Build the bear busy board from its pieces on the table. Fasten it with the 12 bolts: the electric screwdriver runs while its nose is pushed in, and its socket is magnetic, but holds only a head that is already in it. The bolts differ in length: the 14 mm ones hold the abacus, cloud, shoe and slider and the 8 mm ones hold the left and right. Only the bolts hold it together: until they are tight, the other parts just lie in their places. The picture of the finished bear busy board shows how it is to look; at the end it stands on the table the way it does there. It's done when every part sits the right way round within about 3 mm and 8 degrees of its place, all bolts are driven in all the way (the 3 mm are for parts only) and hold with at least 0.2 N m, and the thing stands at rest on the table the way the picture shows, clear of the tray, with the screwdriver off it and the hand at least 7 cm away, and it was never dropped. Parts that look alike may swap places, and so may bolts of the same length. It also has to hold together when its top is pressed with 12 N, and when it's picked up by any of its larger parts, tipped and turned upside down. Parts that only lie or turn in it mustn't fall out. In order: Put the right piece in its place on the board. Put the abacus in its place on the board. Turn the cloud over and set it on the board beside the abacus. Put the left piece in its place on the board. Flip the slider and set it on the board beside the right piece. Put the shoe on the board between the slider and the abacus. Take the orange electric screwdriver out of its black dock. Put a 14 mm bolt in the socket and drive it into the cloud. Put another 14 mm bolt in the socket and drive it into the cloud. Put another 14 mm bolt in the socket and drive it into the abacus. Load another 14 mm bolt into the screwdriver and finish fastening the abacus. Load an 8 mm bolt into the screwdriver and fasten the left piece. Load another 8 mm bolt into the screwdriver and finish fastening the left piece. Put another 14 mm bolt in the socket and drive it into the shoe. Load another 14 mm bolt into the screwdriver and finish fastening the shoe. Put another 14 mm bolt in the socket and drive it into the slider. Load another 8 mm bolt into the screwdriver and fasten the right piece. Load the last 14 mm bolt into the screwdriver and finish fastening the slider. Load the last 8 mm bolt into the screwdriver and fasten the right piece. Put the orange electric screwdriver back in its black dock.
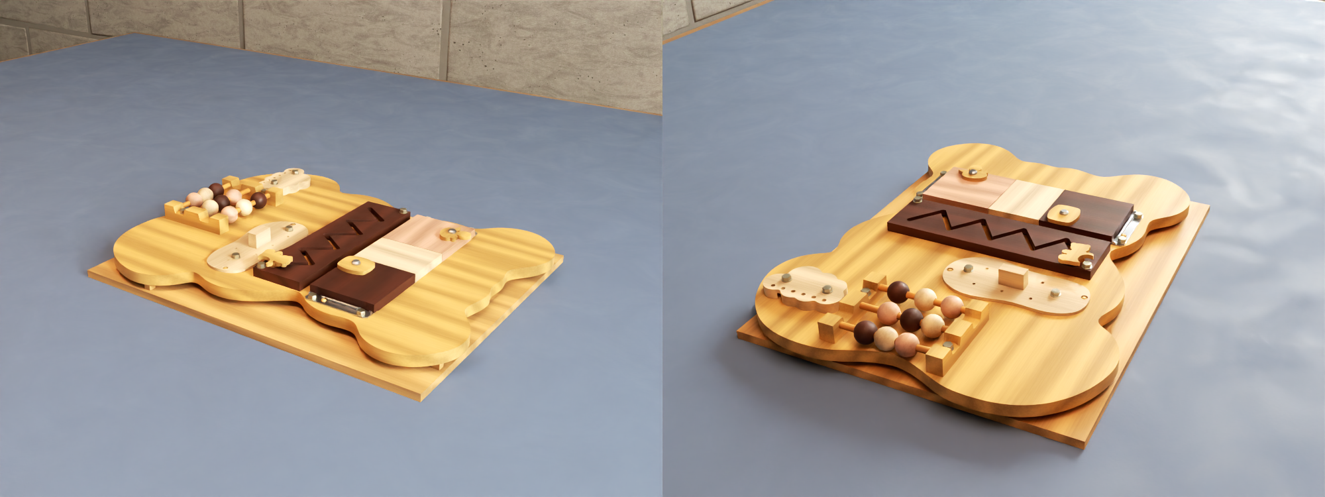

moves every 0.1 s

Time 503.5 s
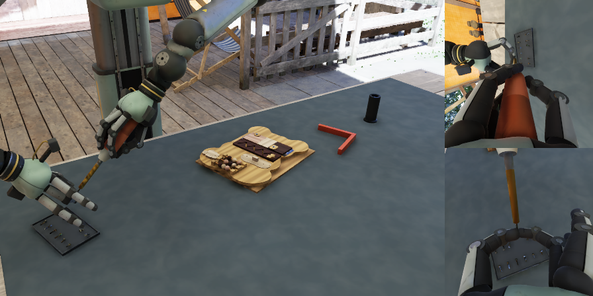C530 R416637439561571536551500414000t500493628i523589639m500505630r477589639e356546476 L437615453442573463562569538027t500517644i523498646m500473646r477497646e522539538

R499501502i500502499r500502499
Ri500502499r500502499
R500498502
Ri500501499r500501499
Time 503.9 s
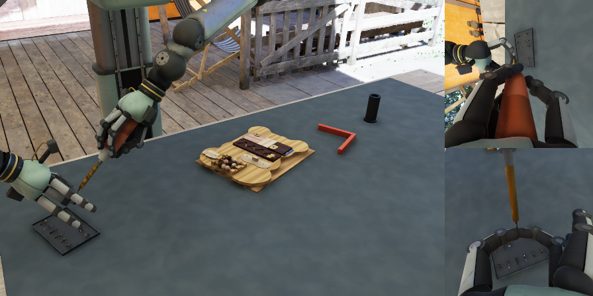C530 R416637439561571536551500414000t500493628i523591638m500505630r477592638e357546476 L437614453442573463562569538027t500517644i523498646m500473646r477497646e522539538

R501498503
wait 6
Rr500501500
hold
hold
